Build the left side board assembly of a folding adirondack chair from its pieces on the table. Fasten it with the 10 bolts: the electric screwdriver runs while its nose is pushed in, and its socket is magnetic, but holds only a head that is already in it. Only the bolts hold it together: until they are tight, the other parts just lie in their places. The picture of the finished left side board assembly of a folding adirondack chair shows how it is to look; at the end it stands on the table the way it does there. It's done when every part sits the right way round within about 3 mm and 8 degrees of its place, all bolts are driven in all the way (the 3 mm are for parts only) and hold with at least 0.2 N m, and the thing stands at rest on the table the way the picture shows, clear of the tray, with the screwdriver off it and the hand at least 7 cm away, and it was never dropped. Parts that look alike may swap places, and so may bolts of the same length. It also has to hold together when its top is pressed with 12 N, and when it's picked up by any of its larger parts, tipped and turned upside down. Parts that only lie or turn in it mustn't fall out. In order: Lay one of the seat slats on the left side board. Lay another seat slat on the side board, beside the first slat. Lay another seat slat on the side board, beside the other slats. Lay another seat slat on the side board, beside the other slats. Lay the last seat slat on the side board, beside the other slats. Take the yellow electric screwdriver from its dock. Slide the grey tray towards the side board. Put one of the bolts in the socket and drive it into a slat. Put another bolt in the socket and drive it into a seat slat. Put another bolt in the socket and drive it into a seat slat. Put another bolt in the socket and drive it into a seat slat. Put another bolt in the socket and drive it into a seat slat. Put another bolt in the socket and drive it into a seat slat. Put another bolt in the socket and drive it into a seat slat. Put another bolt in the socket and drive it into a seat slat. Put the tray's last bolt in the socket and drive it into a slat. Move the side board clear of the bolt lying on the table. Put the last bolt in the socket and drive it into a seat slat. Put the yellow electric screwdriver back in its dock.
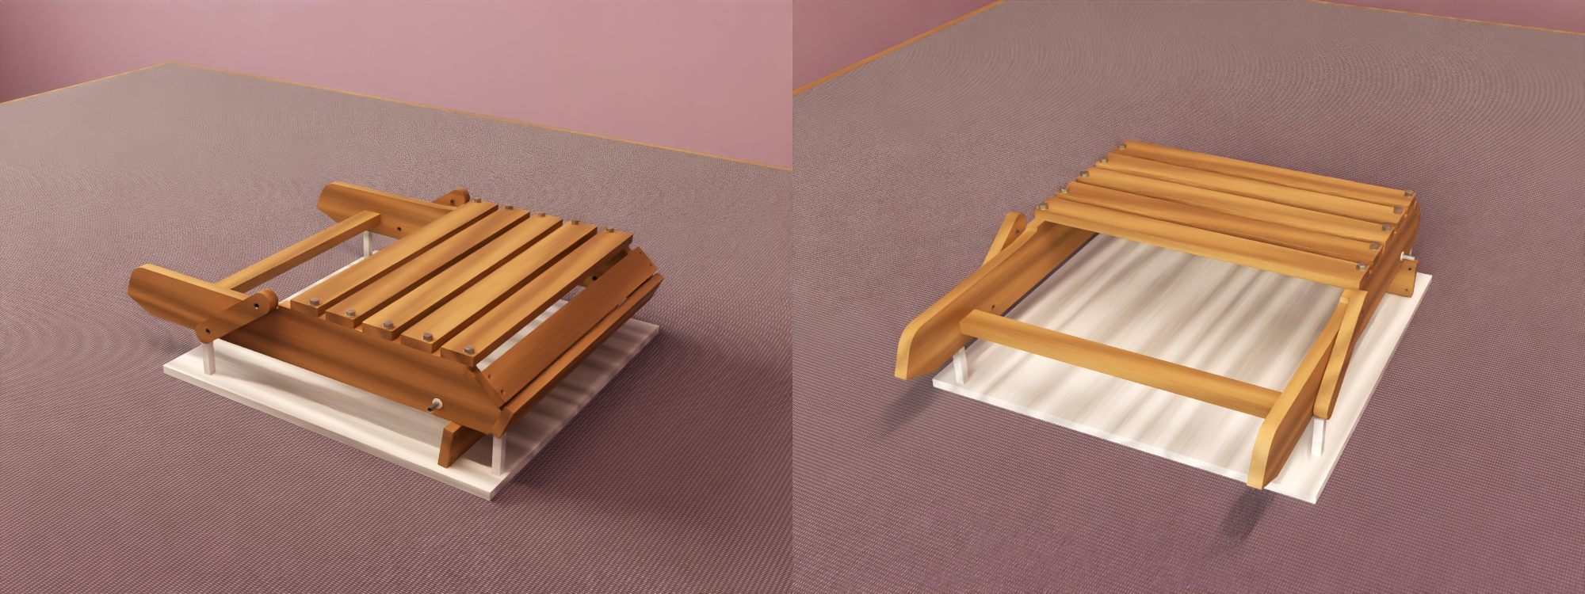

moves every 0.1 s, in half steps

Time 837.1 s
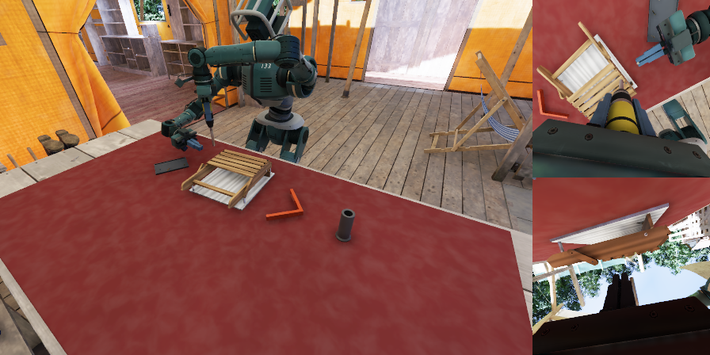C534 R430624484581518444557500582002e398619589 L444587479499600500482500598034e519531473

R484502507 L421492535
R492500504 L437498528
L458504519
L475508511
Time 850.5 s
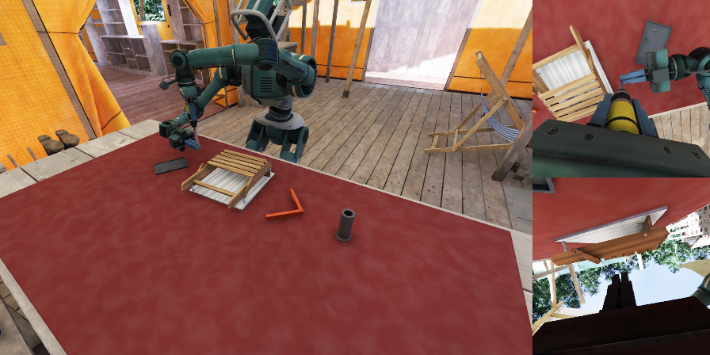C534 R427624485581517444557500582007e398618589 L428590485498600500454499589034e504533481

L500496500500502500500
hold
hold
hold
hold
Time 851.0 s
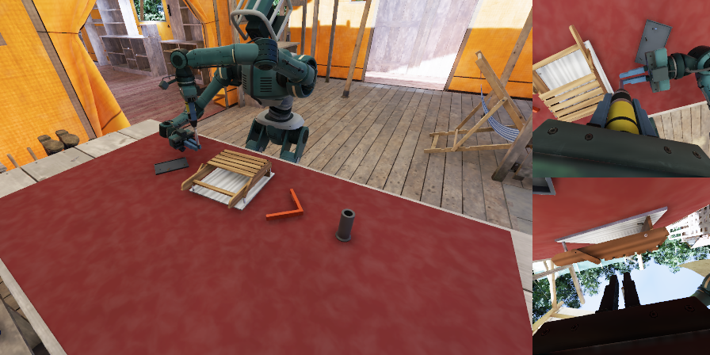C534 R427625485581517444557500583010e398618589 L428590485498600500455499589034e504533481

R496498502
R492500504502500501500
R475504505509502508500 L508500496500502500500
R461512506517502517500 L519502493500508500500
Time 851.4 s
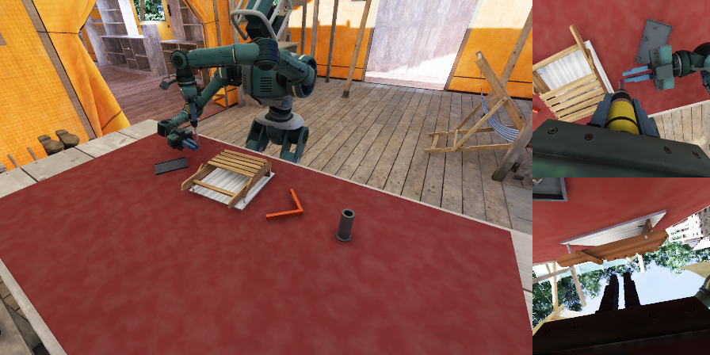C534 R424625485580522444557499582010e397617590 L429590485498600500456499590034e504533481

R444520505527502530500 L541504485500518500500
R432526500537502542500 L562506479500526500500
R419530497547504550500e463434463 L575510474500528500500e569492465
R413534494550508556500 L573514473498528499500
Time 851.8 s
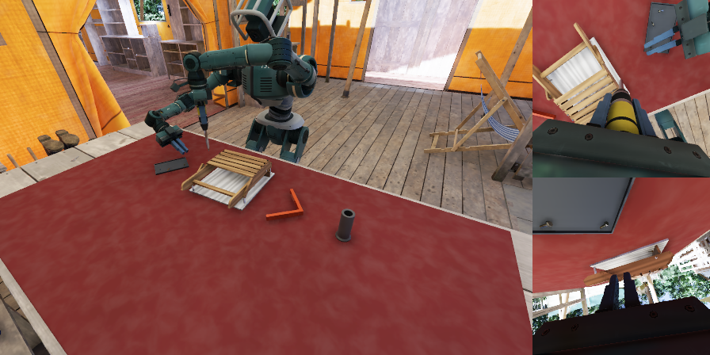C534 R409631485567559455560493580010e389606585 L442592480497600500473500596034e515532474

R410532495550510558500 L552516482500522497500
R406528496550510561500 L529514491501514498500
R405526498550512561500 L511512496
R405524498548512561500 L504508498
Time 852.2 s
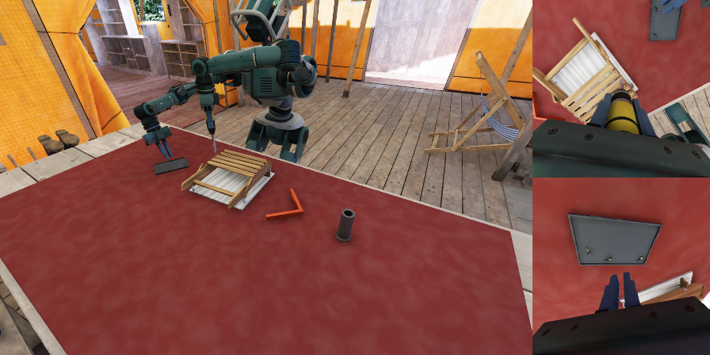C534 R389637485531593479570493572010e386592572 L447595478498600500481500598034e522533470

R418524498540512555500
R434528497532510546500
R457532498521506531500
R477534499513502519500
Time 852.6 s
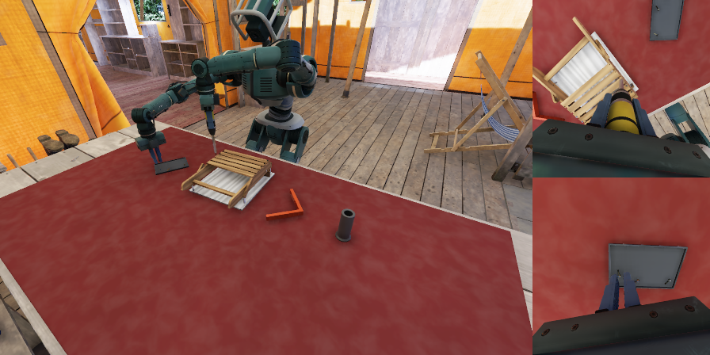C534 R377643485503600499575499566010e391585560 L447596478498600500481500598034e522533470

R490528499
R498520499
R500510500499500502500
hold
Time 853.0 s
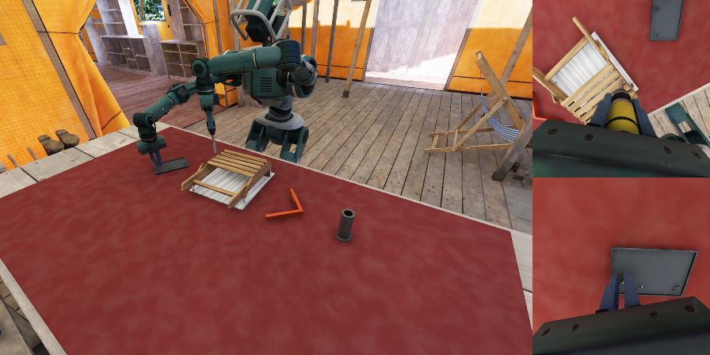C534 R376646485500600500575500566010e392587558 L447596478498600500481500598034e522533470

hold
hold
hold
hold
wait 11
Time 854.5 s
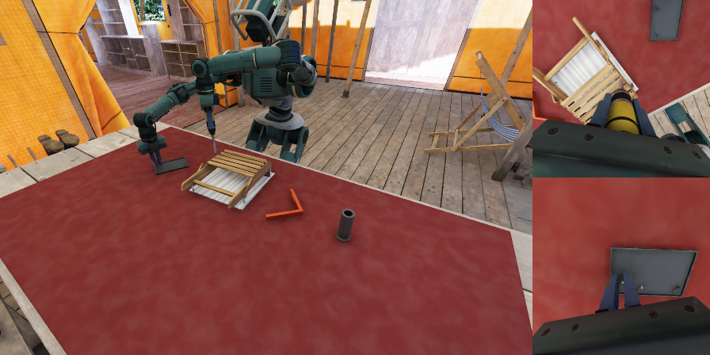C534 R376646485500600500575500566010e392587559 L447596478498600500481500598034e522533470

hold
hold
hold
hold
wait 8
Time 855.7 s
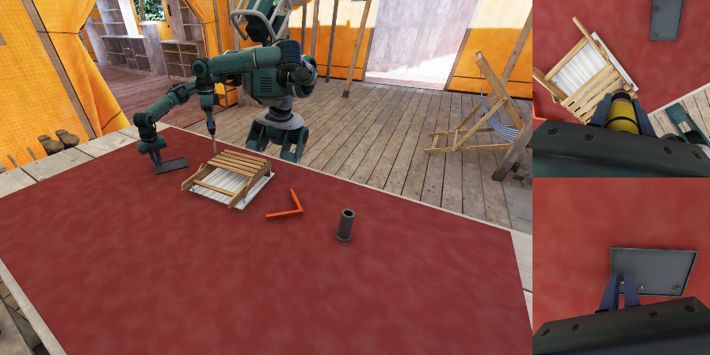C534 R376646485500600500575500566010e392587559 L447596478498600500481500598034e522533470

hold
hold
hold
hold
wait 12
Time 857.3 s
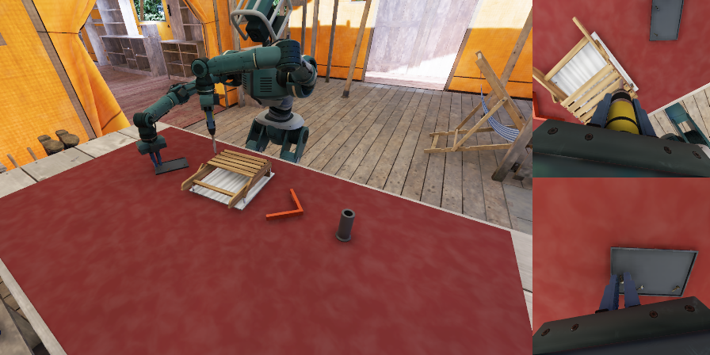C534 R376646485500600500575500566010e392587559 L447596478498600500481500598034e522533470

hold
hold
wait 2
R500504500 L500500500
R501508498 L500502500
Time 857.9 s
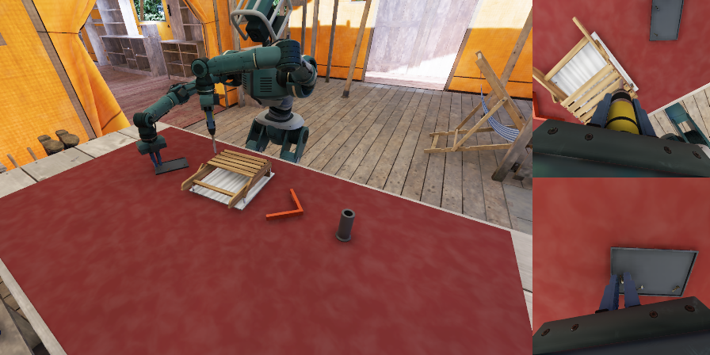C534 R376647485500600500575500566010e392587559 L447596478498600500481500598034e522533470

R501514498 L500504500
R501516498500498500500 L500504500
R501516498 L499504502
R501512498 L499504502
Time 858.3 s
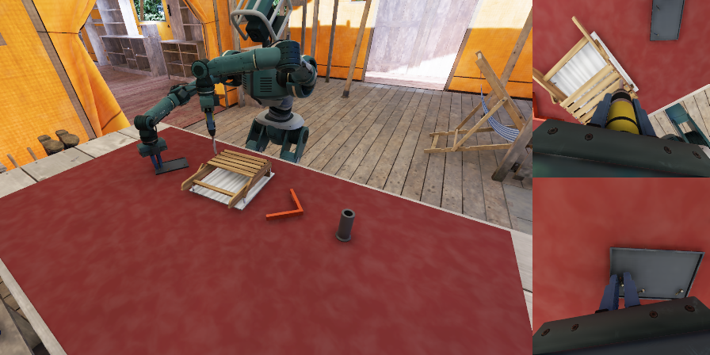C534 R376650484500600500575500567010e393588558 L447597478498600500481499598034e522534470

R501510498
R500510500
R500510500
hold
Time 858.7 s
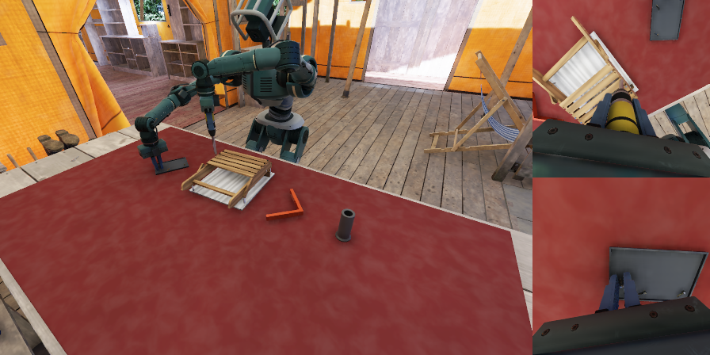C534 R376651484500600500574500567010e393588558 L447597478498600500481499598034e522534470

hold
L497500500
hold
L498500499
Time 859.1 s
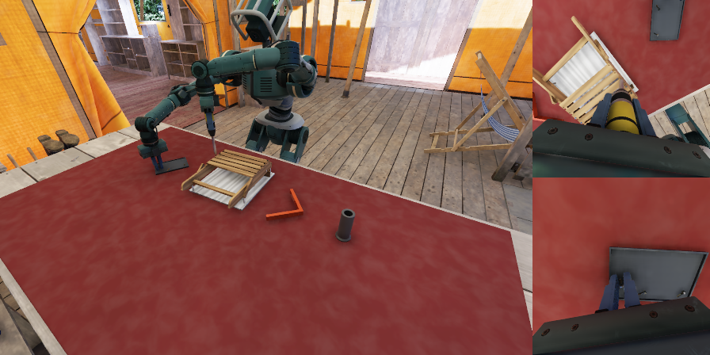C534 R376651484500600500574500567010e393588558 L447597478498600500481500598034e522534470

L500500497
L503500497
hold
L502500501
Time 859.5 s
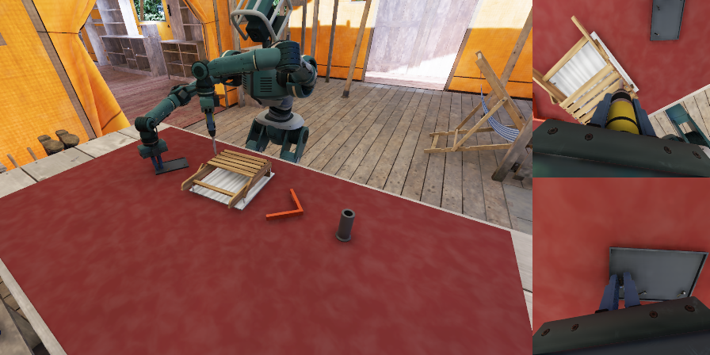C534 R376651484500600500574500567010e393588558 L447597478498600500481499598034e522534470

hold
L500500500
hold
hold
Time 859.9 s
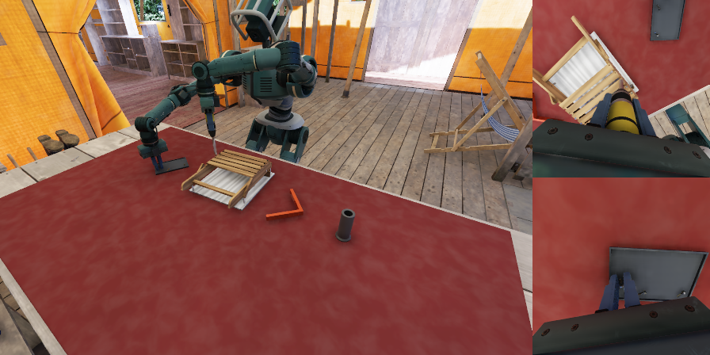C534 R376651484500600500574500567010e393588558 L447598478498600500481500598034e522534470

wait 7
R499504502500500500497
L500500500
L500502500
R498502499500502500497 L500506500
